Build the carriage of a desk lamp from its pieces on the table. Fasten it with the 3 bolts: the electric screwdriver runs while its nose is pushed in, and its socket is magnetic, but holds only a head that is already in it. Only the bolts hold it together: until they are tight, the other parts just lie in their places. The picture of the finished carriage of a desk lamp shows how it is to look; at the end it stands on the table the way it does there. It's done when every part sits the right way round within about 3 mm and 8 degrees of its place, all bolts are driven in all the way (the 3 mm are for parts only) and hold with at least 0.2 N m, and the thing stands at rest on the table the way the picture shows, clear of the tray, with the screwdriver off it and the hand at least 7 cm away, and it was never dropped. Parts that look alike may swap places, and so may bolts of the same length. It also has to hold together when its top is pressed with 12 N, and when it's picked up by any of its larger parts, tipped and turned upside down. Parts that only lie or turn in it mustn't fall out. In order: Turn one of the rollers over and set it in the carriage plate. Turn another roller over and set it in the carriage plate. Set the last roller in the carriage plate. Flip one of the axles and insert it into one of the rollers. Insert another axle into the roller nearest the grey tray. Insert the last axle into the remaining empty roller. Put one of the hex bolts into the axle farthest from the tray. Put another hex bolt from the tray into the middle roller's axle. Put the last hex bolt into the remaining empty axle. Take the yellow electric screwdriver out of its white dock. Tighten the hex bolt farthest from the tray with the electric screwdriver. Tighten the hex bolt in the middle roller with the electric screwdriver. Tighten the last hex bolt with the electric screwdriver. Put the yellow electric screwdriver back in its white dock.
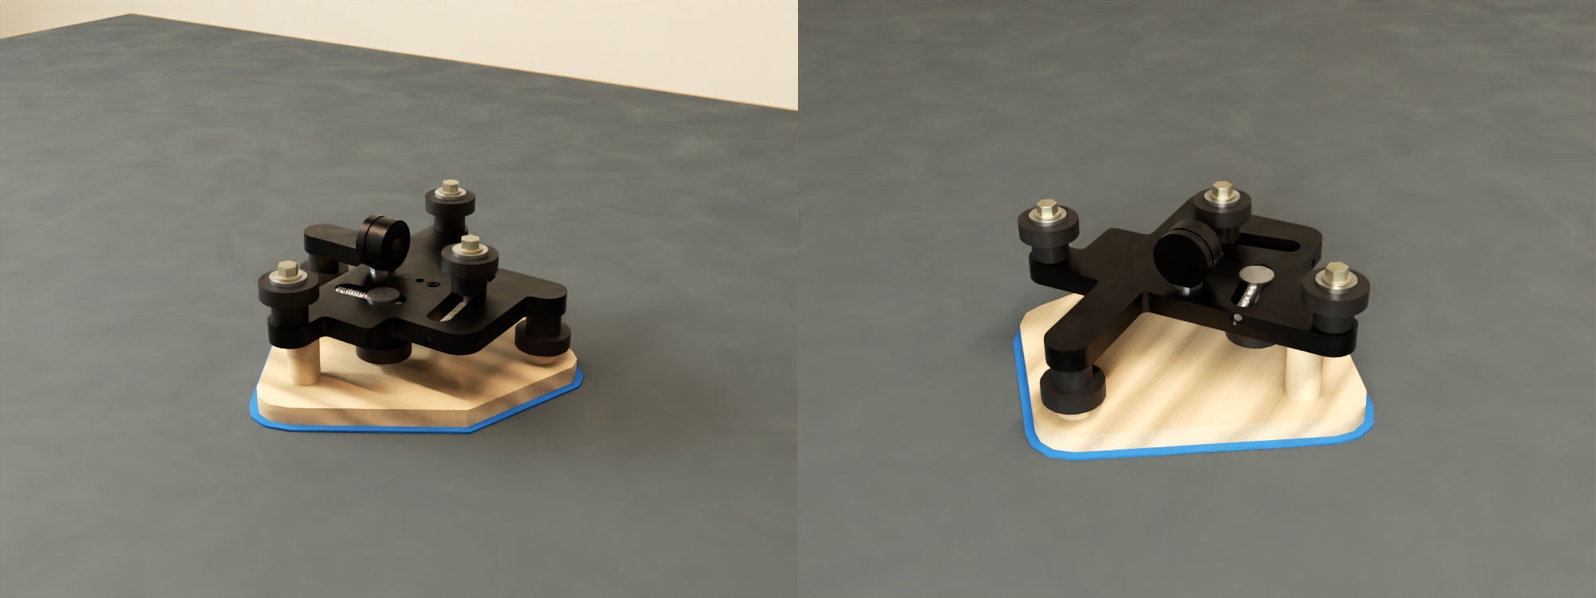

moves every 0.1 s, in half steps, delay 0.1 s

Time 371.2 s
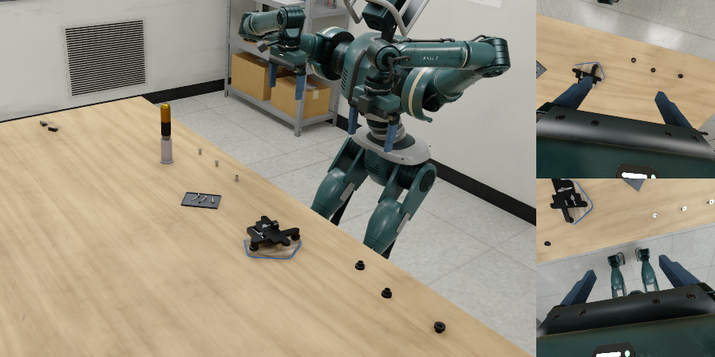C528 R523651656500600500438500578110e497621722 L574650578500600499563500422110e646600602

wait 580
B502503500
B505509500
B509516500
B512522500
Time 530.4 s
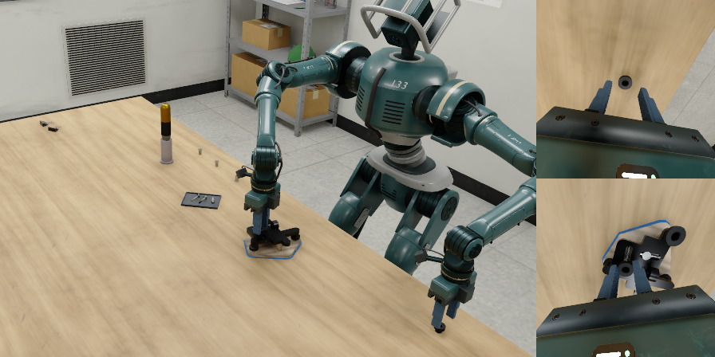C528 R511725584500600500552500586025e515640653 L619730508500600500577500564046e678652549

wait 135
R500500500500500500514
hold
hold
hold
hold
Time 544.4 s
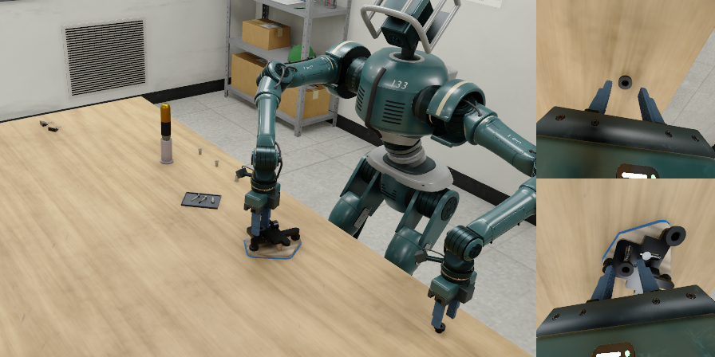C528 R511725584500600500552500586039e515640653 L619730508500600500577500564046e678652549

R500498500 L498504501
R500494500 L498510501
R500486500 L497516502
R498480501 L497518502
R498476501 L498518501
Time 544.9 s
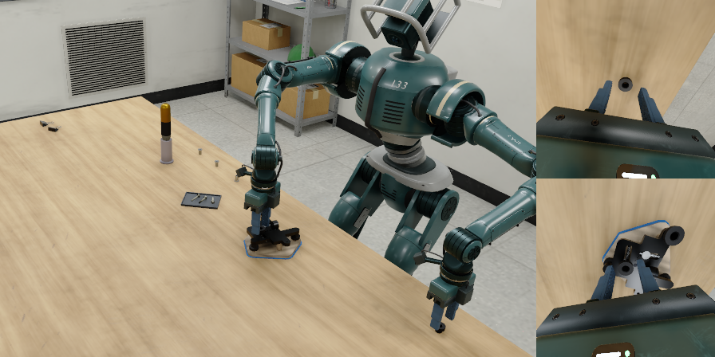C528 R511723585500600500552500586039e515639653 L619731509500600500577500564046e677653549

R501476502 L500516500
R502478499 L500512500
R500482500 L500508500
L500504500
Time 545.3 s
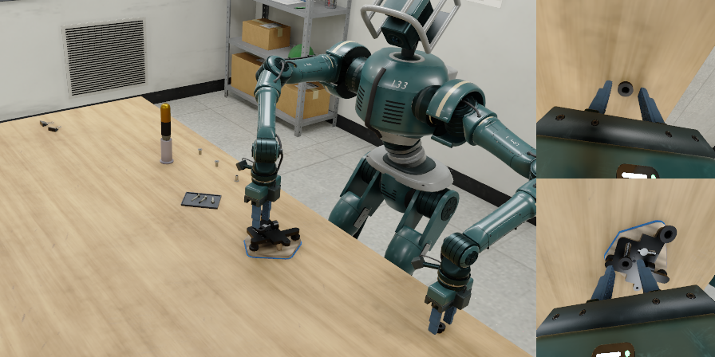C528 R511719585500600500552500586039e515636654 L619735509501600500577500564046e676654549

R500498500
L500500500500500500472
hold
hold
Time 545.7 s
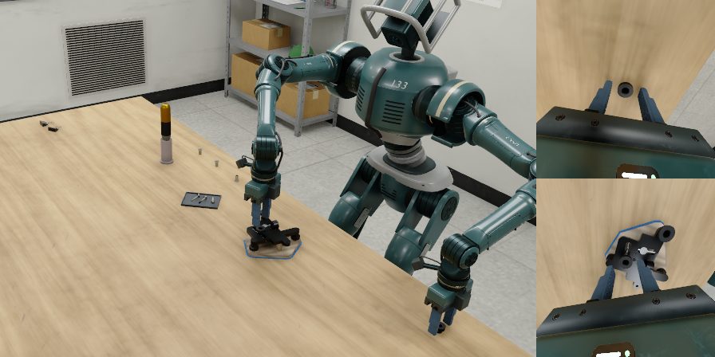C528 R511717585500600500552500586039e515635654 L619735509501600500577500564046e676654549

hold
hold
hold
hold
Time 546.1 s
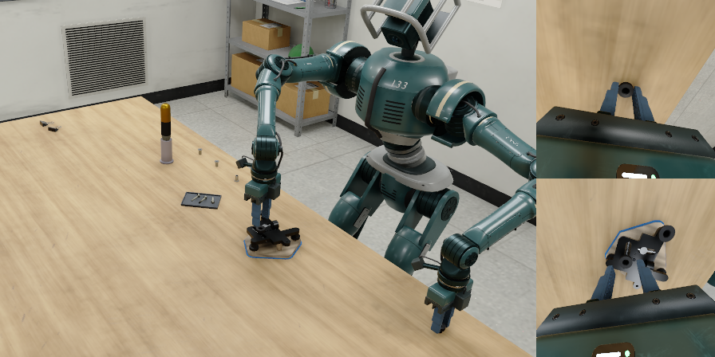C528 R511717585500600500552500586039e515635654 L619735509501600500577500564025e676654549

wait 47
R498500508500502500500 L500496500
R496500519500504500503 L498488501
R490502541500504500500 L493478504
R485506563500506500494 L487472510
R479508584500510500500 L472470522
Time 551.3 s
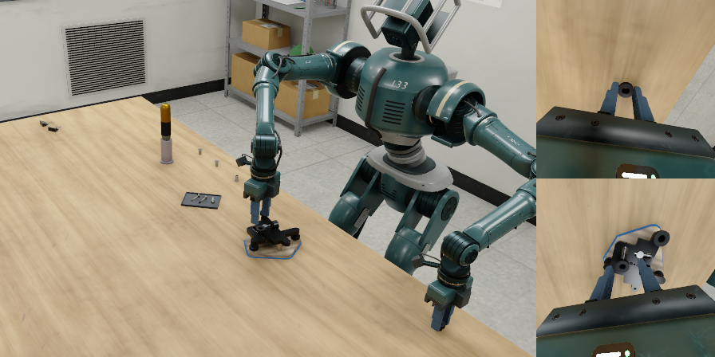C528 R510718589500600500553500585042e512633658 L618733509500600500577500564025e676654549

R478510596500512500494e453478579 L454472536
R476510605500510500500 L434476549
R475508608502510499500e453500598 L421484559
R477508606502512499500 L414488563
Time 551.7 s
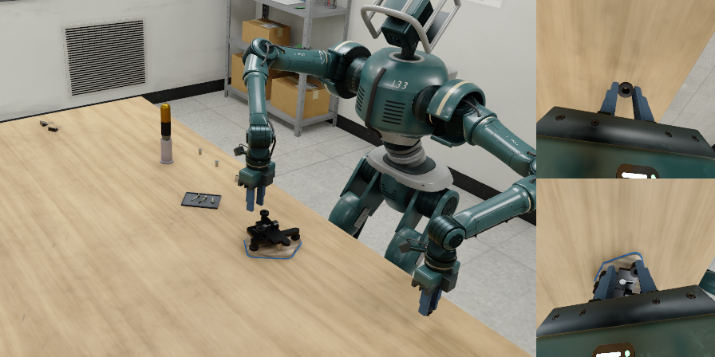C528 R506720608499600499560501580035e503628674 L609727516500600500577500564025e674654548

R476510605500512500500e465516607 L413490564
R475512608500512500500 L412490567
R475512608502512499496e480526614 L414488566
R474510606502512499500 L413488564
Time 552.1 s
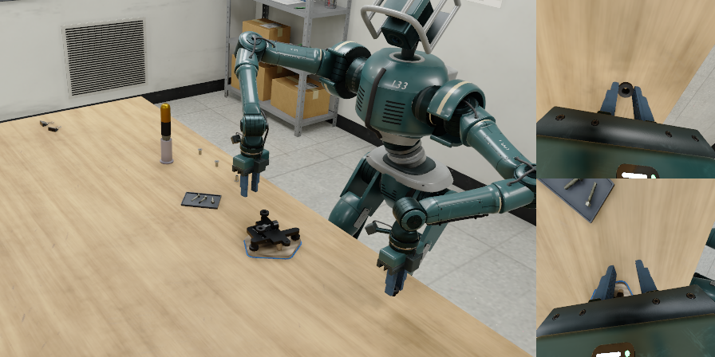C528 R501722631500600499566501575035e495630697 L591725530501600500577500564025e663658544

R474512609502512499496e497534620 L411490565
R473510607500510500500 L413490564
R474512606500512500500e519528613 L413488564
R477512599500510500500 L413488564e413508500
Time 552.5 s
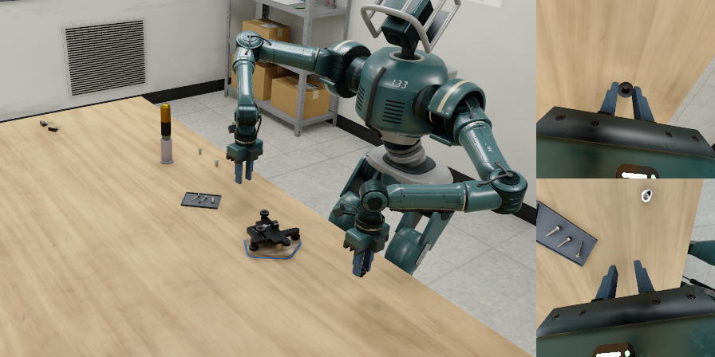C528 R496724653500600499572501569030e495636721 L573722544501600500577499564025e647661542

R480516593502510499500e531534594 L414490566
R482516577503508501500 L412488567
R485522559503506501503 L415490565
R491518531 L413488561
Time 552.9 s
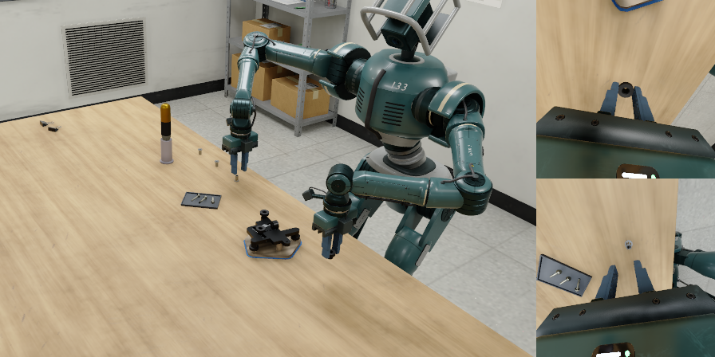C528 R492727673500600499577501564030e501642741 L554720558501600500577499564025e628664544

R497518514500502500500 L414490563
R499510503500502500496 L423494558
L435500548
L455506533
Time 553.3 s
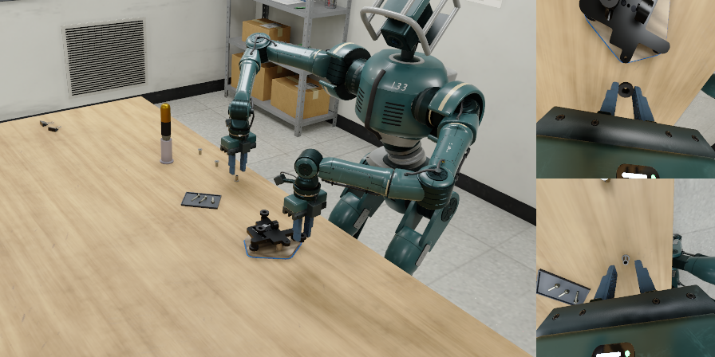C528 R491730677500600499578501562029e502644744 L537718571501600500577499564025e609664550

L472512522
L486514511
L493512504501500502500
L498506501
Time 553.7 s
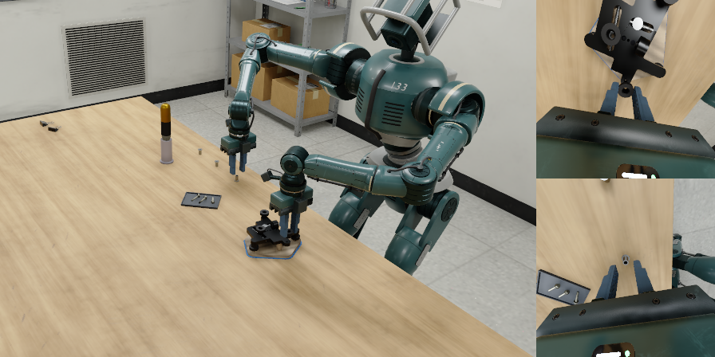C528 R491730677500600500578501562029e502644744 L530720576501600500577500564025e602665555

hold
hold
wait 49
L500502500
L500506500
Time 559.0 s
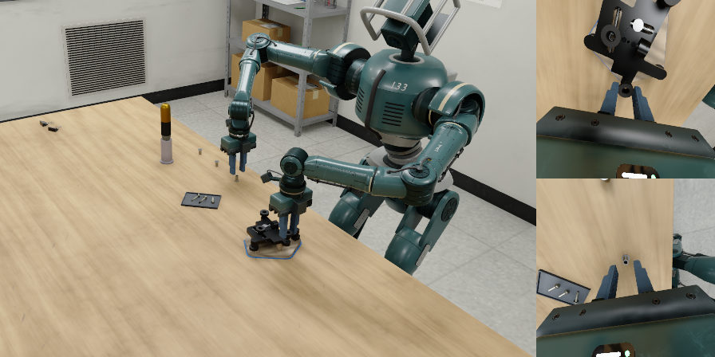C528 R491730677500600500578501562029e502644744 L530721576500600500577500564025e602666555

L500510500
L500510500
L500508500
L500506500
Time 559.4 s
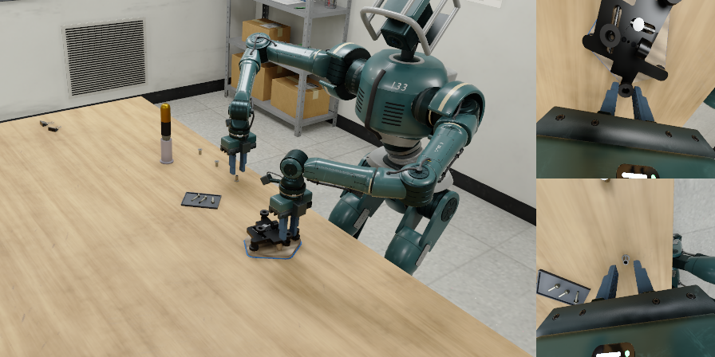C528 R491730677500600500578501562029e502644744 L530723576500600500577500564025e602667555

L500506500
L500506500
L500506500
L500500500
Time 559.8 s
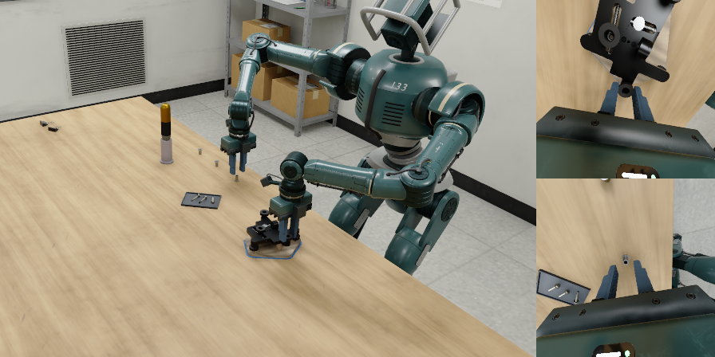C528 R491730677500600500578501562029e502644744 L530724576500600500577500564025e602667555

hold
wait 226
L500500500500500500514
hold
hold
